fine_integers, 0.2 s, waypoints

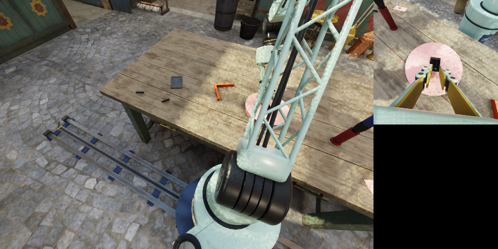R 317 -504 85, -55 25 -80, 42 91 -1, 26. Base. Camera 41 173 664, 48 -29 -83, -51 -86 0
31666,-50386,8478,-5468,-24382,-1749,2577,0,0,0

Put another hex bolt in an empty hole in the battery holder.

32209,-50588,8977,-6076,-26783,-1165,2577,-3,-2,0
